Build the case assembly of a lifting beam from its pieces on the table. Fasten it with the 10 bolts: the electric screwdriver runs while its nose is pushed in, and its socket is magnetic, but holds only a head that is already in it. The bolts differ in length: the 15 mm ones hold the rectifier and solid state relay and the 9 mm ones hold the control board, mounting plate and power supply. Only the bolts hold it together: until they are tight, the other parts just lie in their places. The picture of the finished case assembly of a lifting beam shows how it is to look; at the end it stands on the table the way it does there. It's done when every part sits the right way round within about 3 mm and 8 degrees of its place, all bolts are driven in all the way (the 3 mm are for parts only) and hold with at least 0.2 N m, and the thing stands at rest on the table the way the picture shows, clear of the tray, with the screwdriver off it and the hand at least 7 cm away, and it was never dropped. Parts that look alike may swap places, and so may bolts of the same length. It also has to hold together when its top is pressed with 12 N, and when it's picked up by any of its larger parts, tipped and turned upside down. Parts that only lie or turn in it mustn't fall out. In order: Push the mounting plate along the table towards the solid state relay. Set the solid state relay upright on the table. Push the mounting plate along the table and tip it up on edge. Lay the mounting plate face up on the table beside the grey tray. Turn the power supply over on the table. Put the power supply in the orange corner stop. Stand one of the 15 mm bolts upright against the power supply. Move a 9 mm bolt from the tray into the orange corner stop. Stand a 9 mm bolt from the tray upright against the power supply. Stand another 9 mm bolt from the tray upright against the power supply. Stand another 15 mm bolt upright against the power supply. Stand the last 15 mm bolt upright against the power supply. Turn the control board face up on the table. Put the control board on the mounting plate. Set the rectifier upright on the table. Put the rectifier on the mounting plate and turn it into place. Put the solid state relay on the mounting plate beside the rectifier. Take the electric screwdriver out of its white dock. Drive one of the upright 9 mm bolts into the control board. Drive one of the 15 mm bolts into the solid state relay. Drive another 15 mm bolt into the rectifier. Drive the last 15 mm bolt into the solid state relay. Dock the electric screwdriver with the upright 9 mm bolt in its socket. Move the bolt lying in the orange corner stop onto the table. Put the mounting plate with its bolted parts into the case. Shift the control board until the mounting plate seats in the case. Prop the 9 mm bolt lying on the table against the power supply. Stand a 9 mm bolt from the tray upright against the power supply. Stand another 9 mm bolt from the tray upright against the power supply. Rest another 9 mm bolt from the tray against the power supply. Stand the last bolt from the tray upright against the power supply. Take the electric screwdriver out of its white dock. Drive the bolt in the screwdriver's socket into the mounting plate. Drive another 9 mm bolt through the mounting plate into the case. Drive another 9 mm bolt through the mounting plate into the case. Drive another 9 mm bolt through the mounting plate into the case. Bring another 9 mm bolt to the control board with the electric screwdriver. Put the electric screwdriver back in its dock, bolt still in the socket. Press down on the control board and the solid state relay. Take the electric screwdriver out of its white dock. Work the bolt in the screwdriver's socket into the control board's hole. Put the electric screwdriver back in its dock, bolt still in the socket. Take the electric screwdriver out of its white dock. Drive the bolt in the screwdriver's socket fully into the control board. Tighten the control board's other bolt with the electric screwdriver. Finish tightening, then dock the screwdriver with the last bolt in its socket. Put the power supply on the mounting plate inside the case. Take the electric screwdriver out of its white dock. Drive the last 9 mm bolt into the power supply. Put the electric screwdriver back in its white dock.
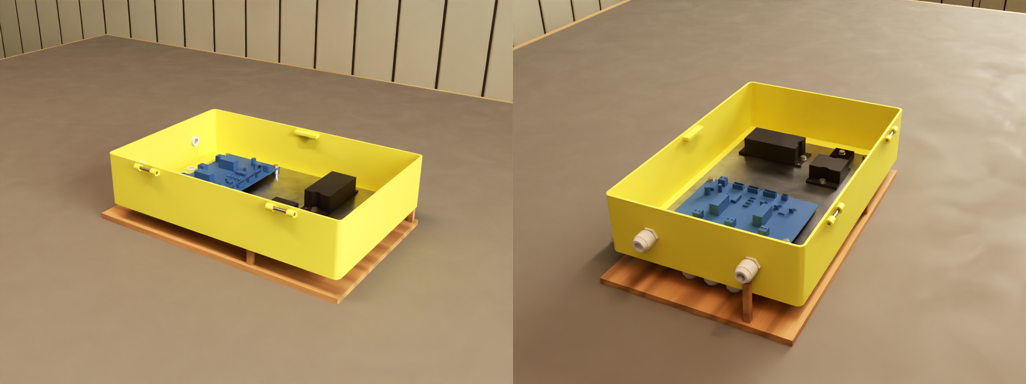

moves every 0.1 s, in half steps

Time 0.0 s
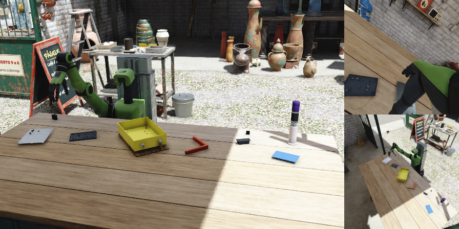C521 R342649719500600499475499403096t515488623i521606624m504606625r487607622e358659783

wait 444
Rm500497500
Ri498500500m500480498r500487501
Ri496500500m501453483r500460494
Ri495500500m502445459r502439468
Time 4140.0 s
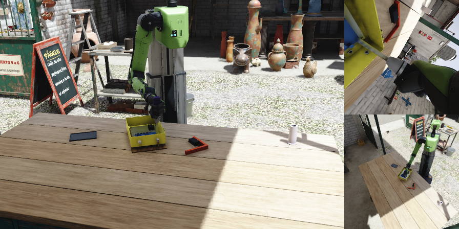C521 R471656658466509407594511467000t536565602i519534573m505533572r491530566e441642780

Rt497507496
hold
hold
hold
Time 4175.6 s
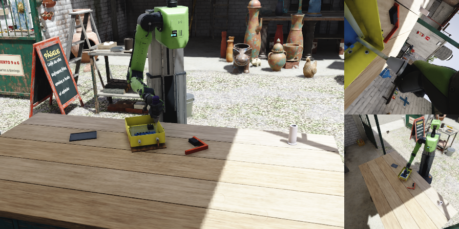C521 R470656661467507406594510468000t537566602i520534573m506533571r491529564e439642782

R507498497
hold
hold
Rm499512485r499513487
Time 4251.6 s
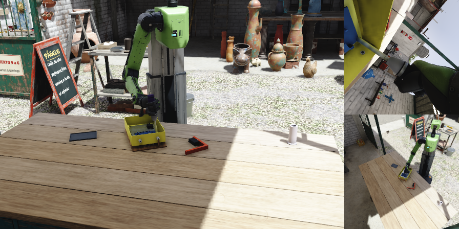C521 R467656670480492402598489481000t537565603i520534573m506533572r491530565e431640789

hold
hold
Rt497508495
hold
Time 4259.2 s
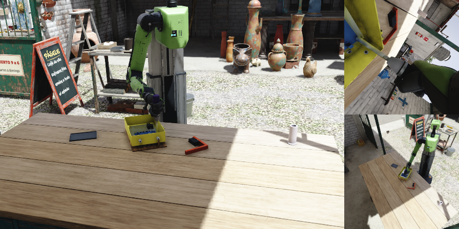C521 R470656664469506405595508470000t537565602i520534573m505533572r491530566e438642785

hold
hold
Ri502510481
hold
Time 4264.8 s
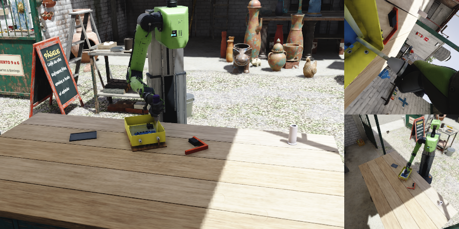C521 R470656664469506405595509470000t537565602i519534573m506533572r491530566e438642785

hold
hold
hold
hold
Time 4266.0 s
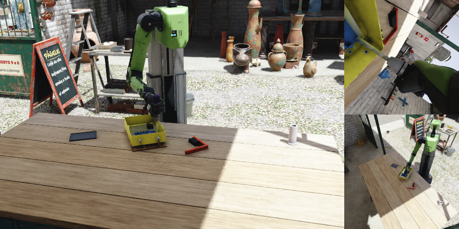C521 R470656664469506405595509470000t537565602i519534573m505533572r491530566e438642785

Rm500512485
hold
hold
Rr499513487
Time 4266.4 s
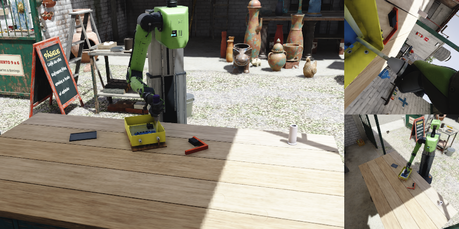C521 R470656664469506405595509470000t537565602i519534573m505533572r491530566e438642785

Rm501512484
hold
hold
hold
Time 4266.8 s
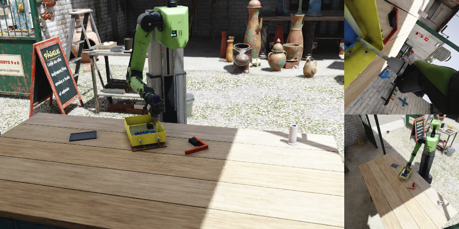C521 R470656664469506405595509470000t537565602i519534573m506533572r491530565e438642785

hold
Rt497507496m500512485
hold
Rr499514488
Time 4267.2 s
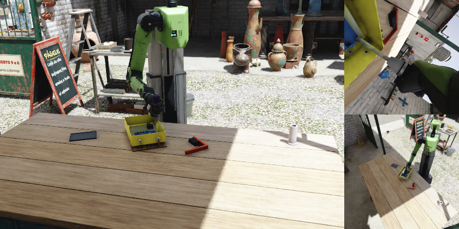C521 R470656664469506405595509470000t537565602i519534573m506533572r491530565e438642785

hold
Ri503510481
hold
hold
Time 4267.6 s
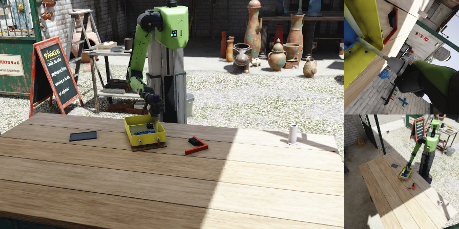C521 R470656664469506405595509470000t537565602i520534573m506533572r491530566e438642785

hold
hold
hold
hold
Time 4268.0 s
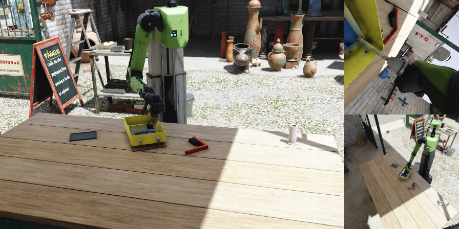C521 R470656664469506405595509470000t537565602i520534573m506533572r491530566e438642785

hold
hold
hold
hold
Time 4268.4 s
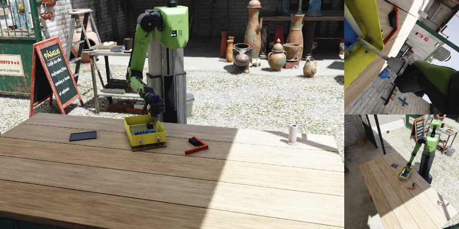C521 R470656664469506405595509470000t537565602i520534573m506533572r491530566e438642785

hold
hold
Rm499512485
hold
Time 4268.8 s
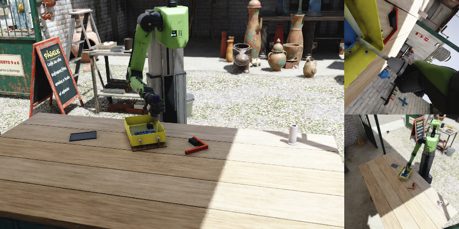C521 R470656664469506405595509470000t537565602i520534573m505533572r491530566e438642785

hold
Rm500512485
hold
hold
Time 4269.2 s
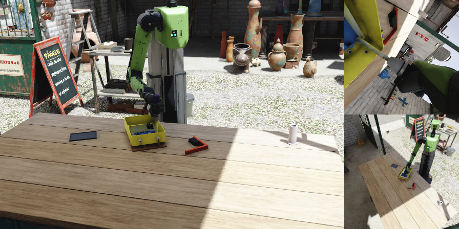C521 R470656664469506405595509470000t537565602i520534573m505533572r491530566e438642785

hold
hold
hold
Rr498514488
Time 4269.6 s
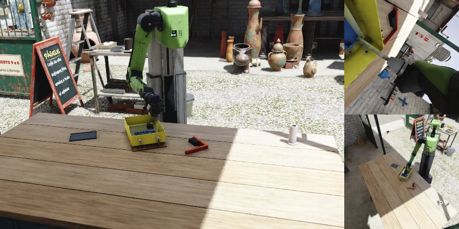C521 R470656664469506405595509470000t537565602i520534573m505533572r491530566e438642785

hold
hold
hold
hold
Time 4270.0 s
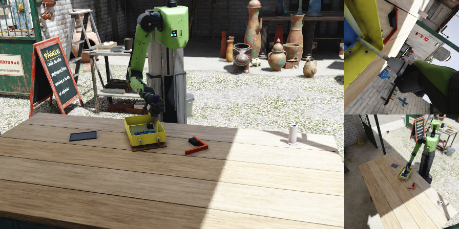C521 R470656664469506405595509470000t537565602i520534573m505533572r491530566e438642785

hold
hold
hold
Rm501512485
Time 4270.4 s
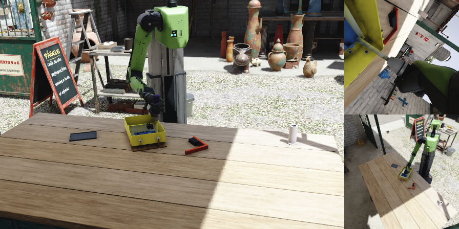C521 R470656664469506405595509470000t537565602i520534573m505533572r491530566e438642785

hold
hold
hold
hold
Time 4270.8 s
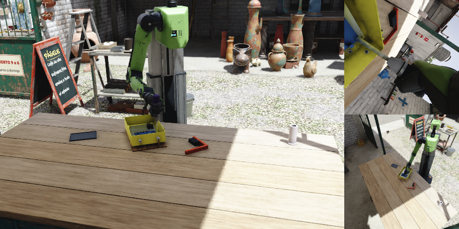C521 R470656664469506405595509470000t537565602i520534573m506533572r491530566e438642785

Rm500512485
hold
Rr499514488
hold
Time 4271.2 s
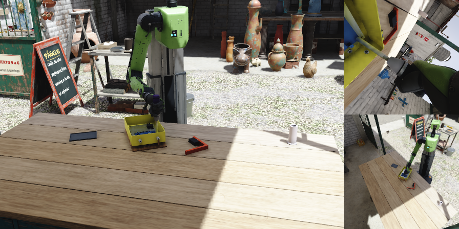C521 R470656664469506405595509470000t537565602i520534573m506533572r491530566e438642785

hold
hold
hold
hold
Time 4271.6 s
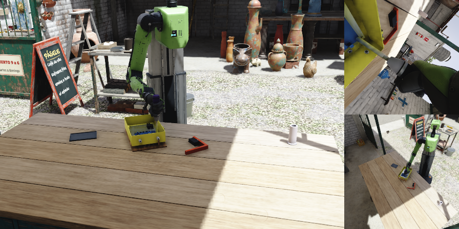C521 R470656664469506405595509470000t537565602i520534573m506533572r491530566e438642785

hold
hold
hold
hold
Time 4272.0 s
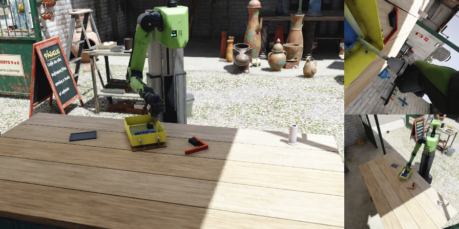C521 R470656664469506405595509470000t537565602i520534573m506533572r491530566e438642785

Rt497506496
hold
hold
hold
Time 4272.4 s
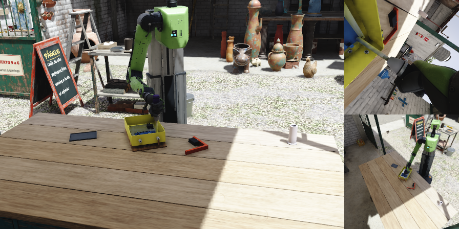C521 R470656664469506405595509470000t537565601i520534573m506533572r491530566e438642785

hold
hold
Rm499512486
hold
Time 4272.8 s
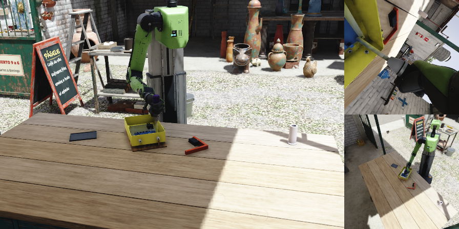C521 R470656664469506405595509470000t537565601i520534573m505533572r491530566e438642785

hold
hold
Rm500512485
hold
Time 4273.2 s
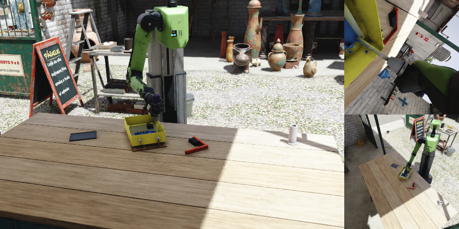C521 R470656664469506405595509470000t537565601i520534573m505533572r491530566e438642785

hold
hold
hold
hold
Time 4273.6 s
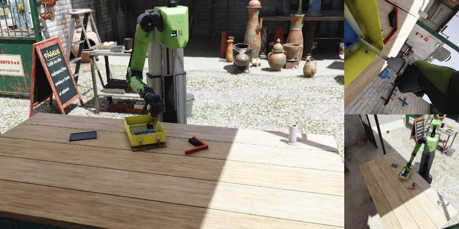C521 R470656664469506405595509470000t537565601i520534573m505533572r491530566e438642785

hold
R501502502498498496500m501512485
R500502504496498497500
R502500504
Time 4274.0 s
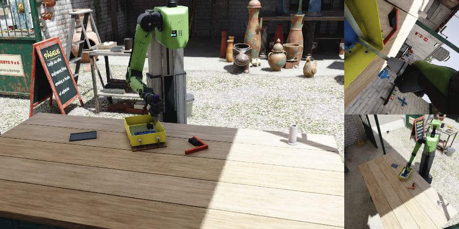C521 R470656664470505405595508470000t537565601i520534573m506533572r491530566e437642786

Ri502510481
hold
Rm500512485
hold
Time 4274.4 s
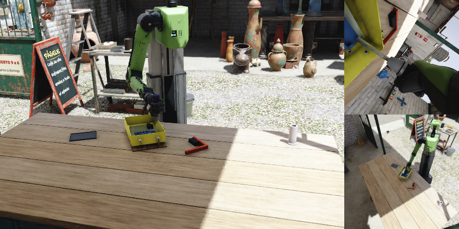C521 R470656665470505405595508470000t536565601i519534573m506533572r491530566e437642786

hold
hold
hold
hold
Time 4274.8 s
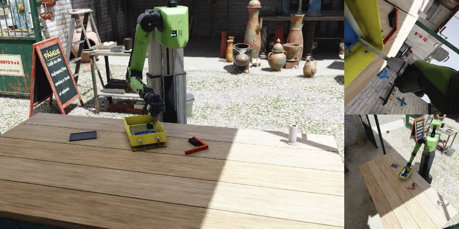C521 R470656665470504405595508470000t536565601i519534573m506533572r491530566e437642786

hold
R500498500
hold
R502496499t498506497
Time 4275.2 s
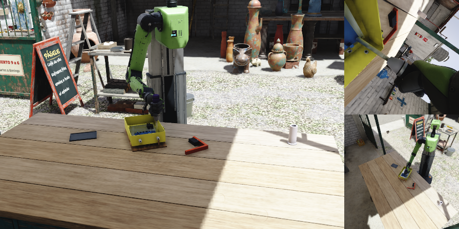C521 R470656665470505405595508470000t536565601i519534573m506533572r491530566e437642786

hold
hold
hold
hold
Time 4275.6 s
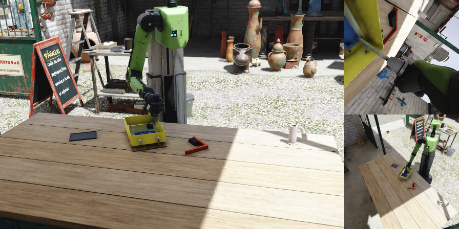C521 R470656664470505405595508470000t537565602i519534573m506533572r491530566e437642786

hold
R501496502500500496500
hold
Rt497507496
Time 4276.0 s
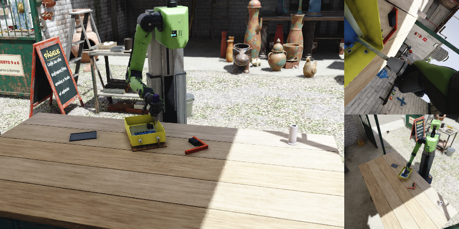C521 R470656664470504405595508470000t537565602i519534573m506533572r491530566e437642786

Rm500512484
Ri503510481
hold
hold
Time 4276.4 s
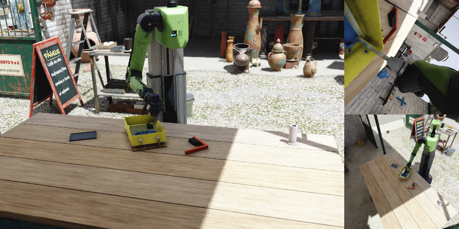C521 R470655664470504405595507471000t537565602i520534573m506533572r491530566e437642786

hold
hold
hold
hold
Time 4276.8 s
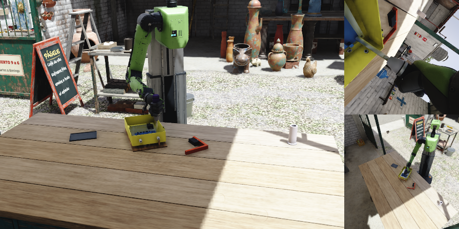C521 R470655664470504405595507471000t537565602i520534573m506533572r491530566e437642786

hold
hold
Rr499513487
hold
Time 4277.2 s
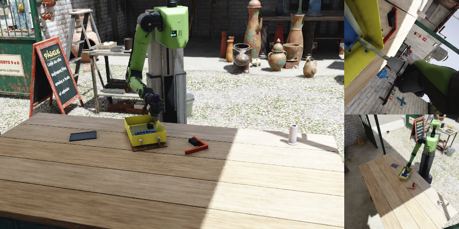C521 R470655664470504405595507471000t537565602i520534573m506533572r491530566e437642786

hold
Rm499512485
hold
hold
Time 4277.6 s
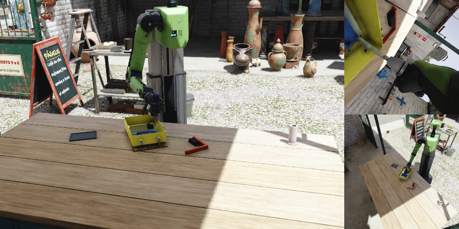C521 R470655664470504405595507471000t537565602i520534573m505533572r491530566e437642786

R500500500
hold
hold
hold
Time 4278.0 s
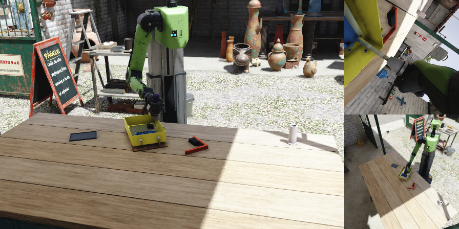C521 R470655664470504405595507470000t537565602i520534573m505533572r491530566e437642785

hold
hold
Rm500512485
hold
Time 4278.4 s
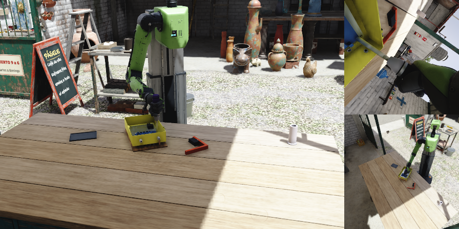C521 R470655664470504405595507470000t537565602i520534573m505533572r491530566e437642786

hold
Ri502510481
hold
hold
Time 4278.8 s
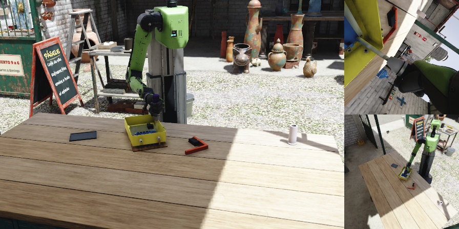C521 R470655664470504405595507470000t537565602i520534573m505533572r491530566e437642786

hold
hold
hold
hold
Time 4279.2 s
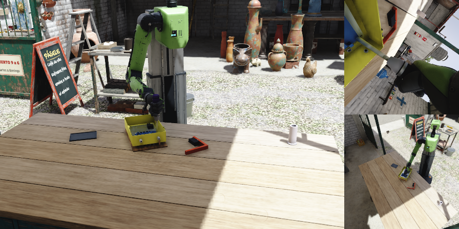C521 R470655664470504405595507470000t537565602i519534573m505533572r491530566e437642786

hold
Rm500512485
Rr498514488
hold
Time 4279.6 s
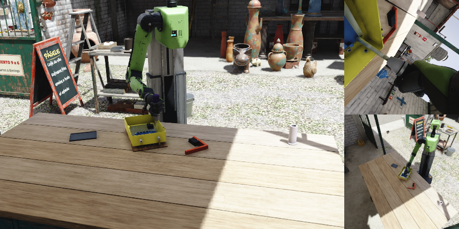C521 R470655664470504405595507470000t537565602i519534573m505533572r491530566e437642786

hold
hold
hold
hold
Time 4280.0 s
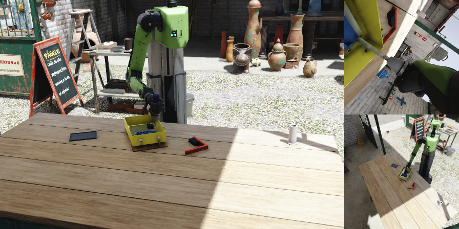C521 R470655664470504405595507470000t537565602i519534573m505533572r491530566e437642786

hold
hold
hold
hold
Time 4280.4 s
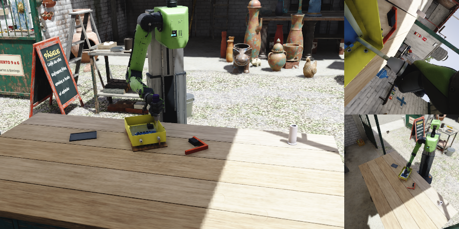C521 R470655664470504405595507470000t537565602i519534573m505533572r491530566e437642785

hold
hold
hold
hold
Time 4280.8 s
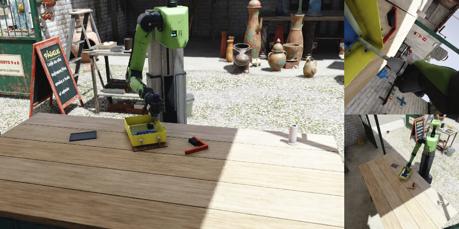C521 R470655664470504405595507470000t537565602i519534573m505533572r491530566e437642786

hold
hold
R501496502r499514488
R501494502
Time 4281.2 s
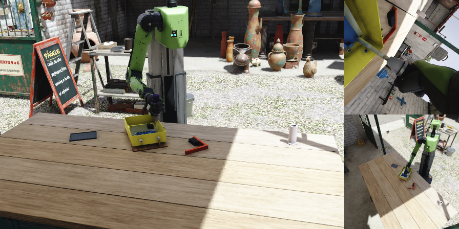C521 R470655664470504405595507470000t537565602i519534573m505533572r491530566e437642786

R501494502
R501494502
R501494502
hold
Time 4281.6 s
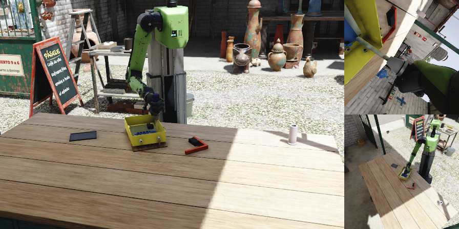C521 R470654664470504405595507471000t537565602i519534573m505533572r491530566e437642786

Rt496506496
hold
hold
hold
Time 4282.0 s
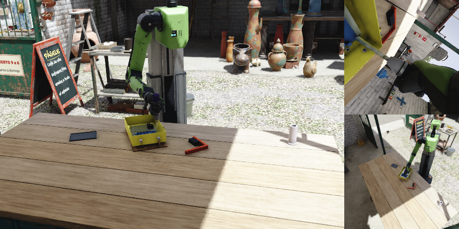C521 R470654664470504405595507470000t536566601i519534573m505533572r491530566e437642785

hold
hold
hold
hold
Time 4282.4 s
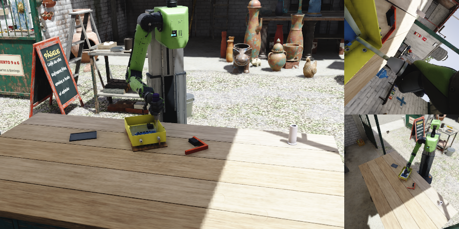C521 R470654664470504405595506470000t536566601i519534573m505533572r491530566e437642785

hold
hold
Ri503510481
Rt497505497
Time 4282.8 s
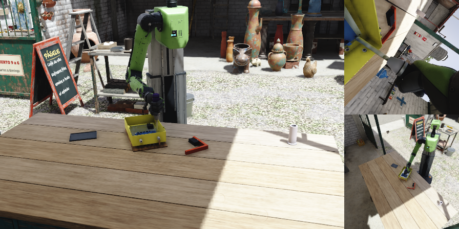C521 R470654664470505405595506470000t536566601i519534573m505533572r491530566e437642785

Rm501512485
hold
Rt498506497
Rm500512485
